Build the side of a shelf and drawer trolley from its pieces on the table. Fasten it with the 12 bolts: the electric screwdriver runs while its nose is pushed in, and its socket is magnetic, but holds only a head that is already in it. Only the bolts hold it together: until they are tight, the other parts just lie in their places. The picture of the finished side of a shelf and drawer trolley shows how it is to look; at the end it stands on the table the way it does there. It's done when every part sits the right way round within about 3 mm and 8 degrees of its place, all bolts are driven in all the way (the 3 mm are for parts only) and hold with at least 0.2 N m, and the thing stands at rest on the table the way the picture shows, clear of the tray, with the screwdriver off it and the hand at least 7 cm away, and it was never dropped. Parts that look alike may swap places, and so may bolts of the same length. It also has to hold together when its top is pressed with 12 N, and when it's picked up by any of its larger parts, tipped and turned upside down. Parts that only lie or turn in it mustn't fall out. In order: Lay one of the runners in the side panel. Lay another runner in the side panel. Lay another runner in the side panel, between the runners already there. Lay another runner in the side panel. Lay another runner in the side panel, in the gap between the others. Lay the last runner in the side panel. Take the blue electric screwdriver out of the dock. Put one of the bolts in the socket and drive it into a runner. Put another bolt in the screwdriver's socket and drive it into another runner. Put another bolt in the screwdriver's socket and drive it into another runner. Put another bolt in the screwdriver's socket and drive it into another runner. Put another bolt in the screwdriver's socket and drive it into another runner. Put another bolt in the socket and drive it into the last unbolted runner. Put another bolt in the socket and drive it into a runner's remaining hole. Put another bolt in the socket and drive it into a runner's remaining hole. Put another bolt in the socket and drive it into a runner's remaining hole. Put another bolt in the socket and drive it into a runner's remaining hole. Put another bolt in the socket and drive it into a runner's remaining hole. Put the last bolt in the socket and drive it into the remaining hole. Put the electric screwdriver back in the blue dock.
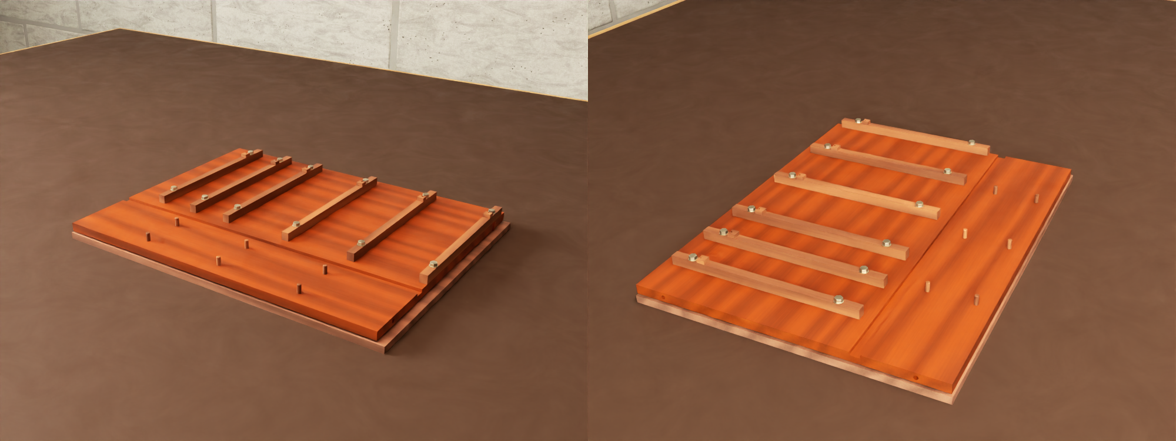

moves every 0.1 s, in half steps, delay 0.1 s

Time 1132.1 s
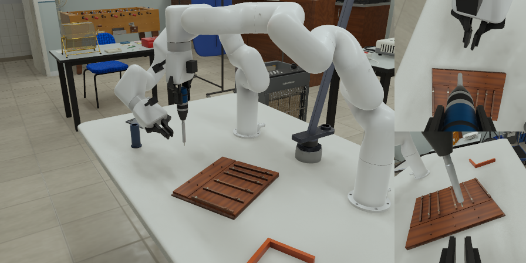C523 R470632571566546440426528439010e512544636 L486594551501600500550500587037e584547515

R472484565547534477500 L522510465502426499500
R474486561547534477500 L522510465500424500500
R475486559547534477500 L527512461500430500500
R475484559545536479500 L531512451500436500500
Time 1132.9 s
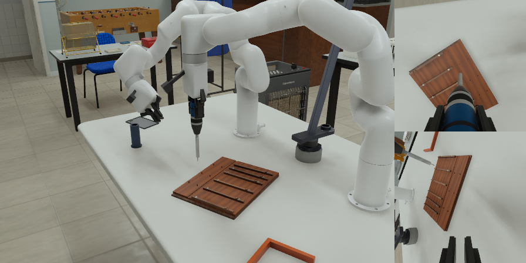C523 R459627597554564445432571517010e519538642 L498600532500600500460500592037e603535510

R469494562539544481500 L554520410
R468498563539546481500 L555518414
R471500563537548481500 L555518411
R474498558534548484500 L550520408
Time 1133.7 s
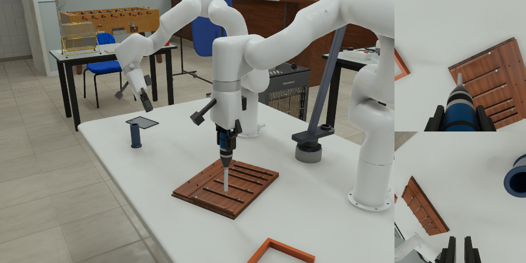C523 R446626623538579452489555583010e521537646 L519612496500600501453500588037e623530507

R472502568529554485500 L502522499
R469504562528554486500
R468502560526556487500
R468498560525556489500
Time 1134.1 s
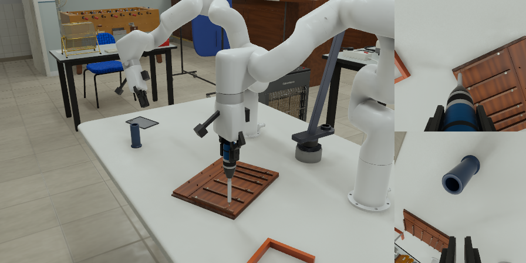C523 R440626637529585457528535589010e521537647 L520618494500600500453500588037e623530507

R468498558523556490500e495502494 L500498500
R471502558520556490500
R474506558519556491500
R473508564519560491500
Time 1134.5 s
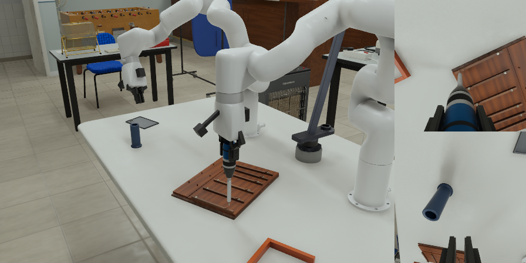C523 R434626650520590462565517574010e520537647 L520618494500600500453500588037e623530507

R472516559517560493500
R472522559516560494500
R472524559514562495500
R469526559512562495500
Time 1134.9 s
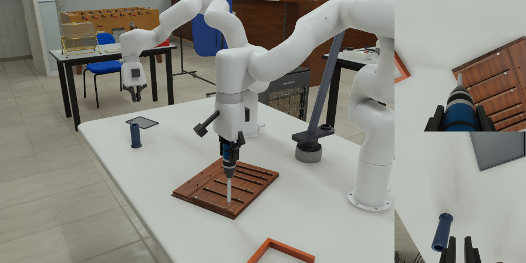C523 R428629663509594467592505540010e518538647 L520618494500600500453500588037e623530507

R468526558510562496500
R468524560509562498500
R469524559507562499500
R472528556506562498500
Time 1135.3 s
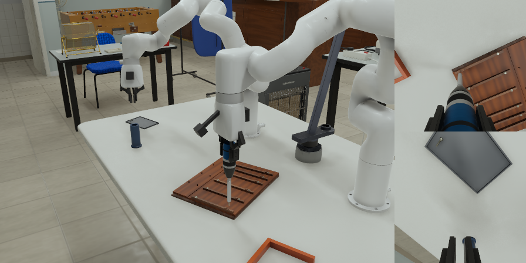C523 R421634676498596472600500495010e513541646 L520618494500600500453500588037e623530507

R472526556504560499500
R472528562504562502500
R472540559503554503500
R474556549500544503500
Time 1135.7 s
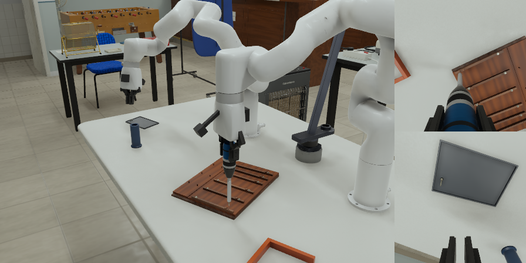C523 R415641690487597480584500446010e505547646 L520618494500600500453500588037e623530507

R482578537498528501500
R487588525500514503500e456544501
R491576511
R497552505
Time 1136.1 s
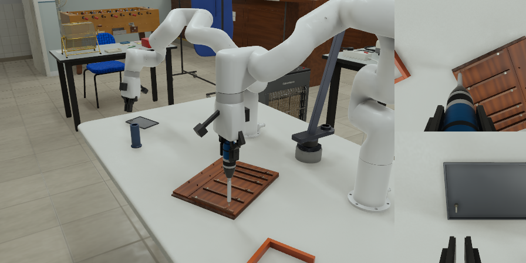C523 R411655697483597482573500432010e498554647 L520618494500600500453500588037e623530507

R497524505
R500514497500498500500
hold
hold
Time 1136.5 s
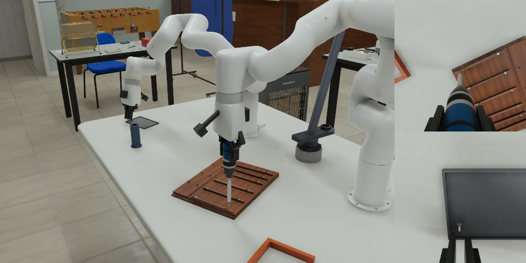C523 R411662698483597482574501432010e495558647 L520618494500600500453500588037e623530507

hold
hold
hold
hold
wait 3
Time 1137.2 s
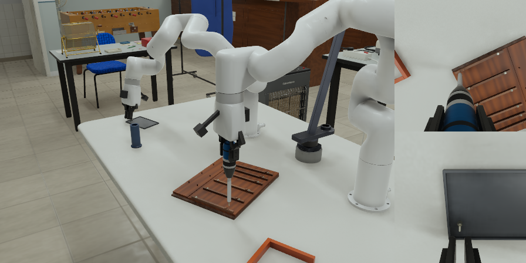C523 R411662698483597482574501432010e495557647 L520618494500600500453500588037e623530507

hold
hold
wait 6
L497500500
L496504498
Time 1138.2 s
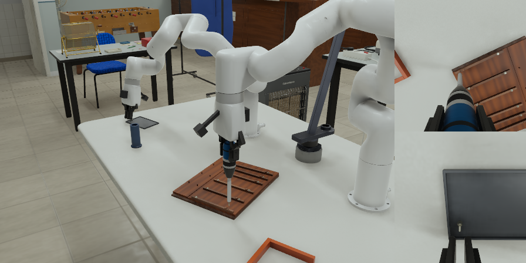C523 R411662698483597482574501432010e495557647 L520618494500600500453500588037e623530507

L497508500
L500508500
L500508500
hold
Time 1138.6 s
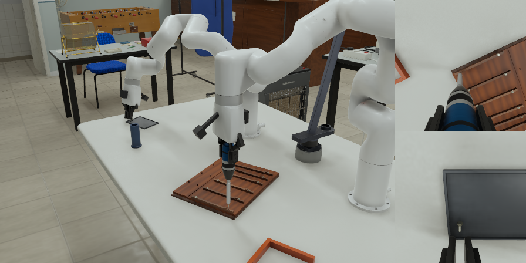C523 R411662698483597482574501432010e495557647 L520620494500600500453500588037e622530507

L500500500
L500498500
hold
hold
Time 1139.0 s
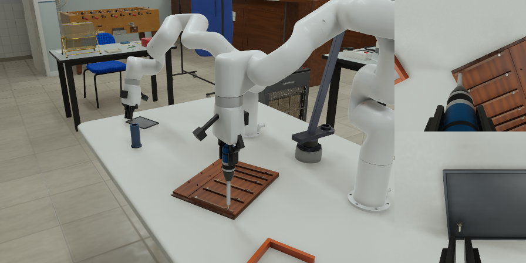C523 R411662698483597482574501432010e495557647 L520621494500600500453500588037e622530507

hold
hold
hold
hold
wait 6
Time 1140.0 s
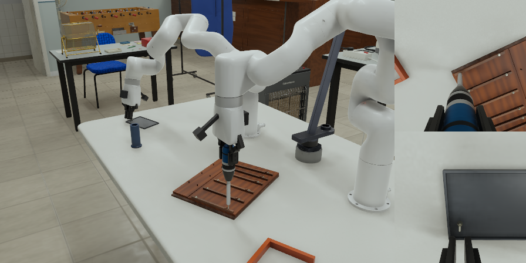C523 R411662698483597482574501432010e495557647 L520621494500600500453500588037e622530507

hold
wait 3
L500500500
L500502500
hold
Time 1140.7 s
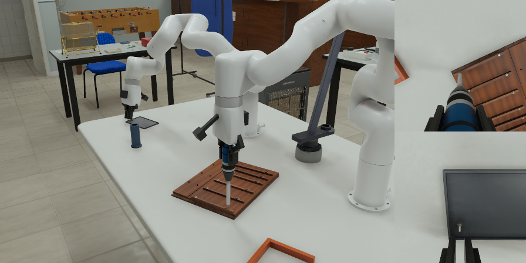C523 R411662698483597482574501432010e495557647 L519621494500600500453500588037e622530507

L500502500
hold
L500502500
L500502500
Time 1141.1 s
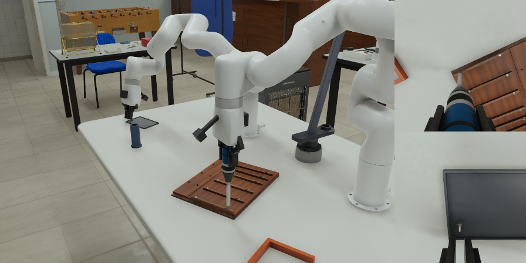C523 R411662698483597482574501432010e495557647 L520622494500600500453500588037e621530507

L500504500
L500504500
hold
L500502500
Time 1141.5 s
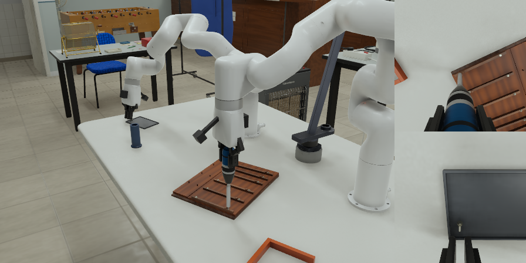C523 R411662698483597482574501432010e495557647 L520623494500600500453500588037e621530507

L500502500
L500502500
L500500500
L500500500
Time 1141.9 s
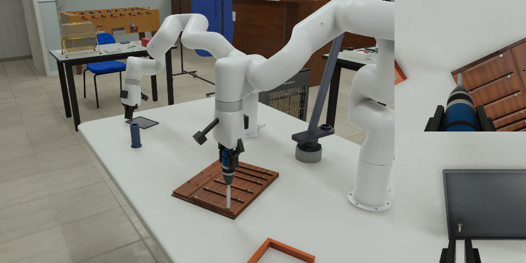C523 R411662698483597482574501432010e495557647 L520624494500600500453500588037e621530507

L500502500
L500502500
L500504500
hold
L500498500
hold
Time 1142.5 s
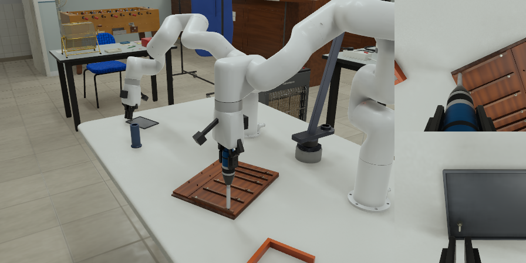C523 R411662698483597482574501432010e495557647 L519624494501600500453500588037e621530507

hold
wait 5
L498498501499500498500
hold
L501500502
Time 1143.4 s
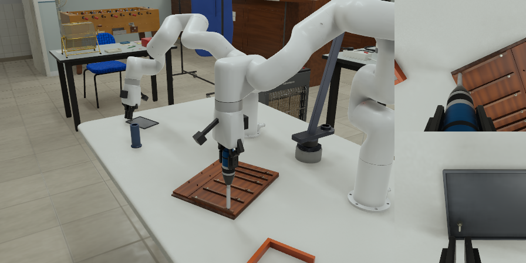C523 R411662698483597482574501432010e495557647 L519624494501600500453500588037e620530507

L503502500
L504504499
L506508500
L506510500
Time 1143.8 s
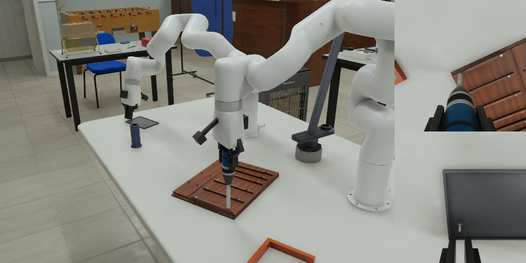C523 R411662698483597482574501432010e495557647 L519624494500600500453500588037e621530507

L506512500
L506512500
L506512500
hold
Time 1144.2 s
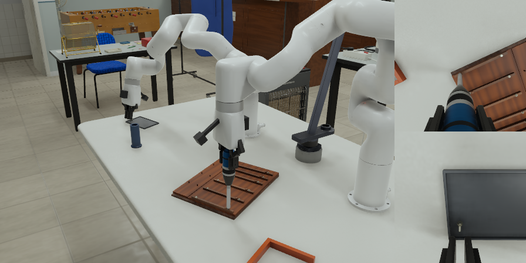C523 R411662698483597482574501432010e495557647 L520624494500600500453500588037e621530507

hold
L506512500
hold
hold
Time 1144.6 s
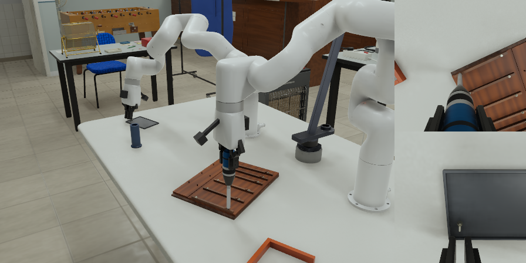C523 R411662698483597482574501432010e495557647 L520624494500600500453500588037e621530507

hold
hold
L503512500
hold
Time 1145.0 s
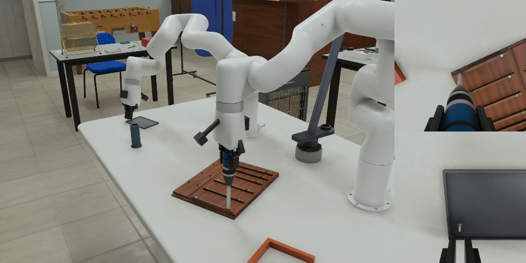C523 R411662698483597482574501432010e495557647 L520625494499600500453500588037e621530507

hold
L506510500
hold
hold
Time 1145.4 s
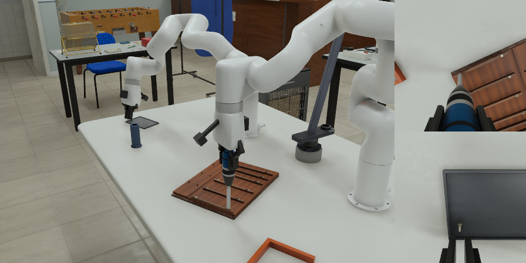C523 R411662698483597482574501432010e495557647 L520625494500600500453500588037e621530507

hold
hold
hold
hold
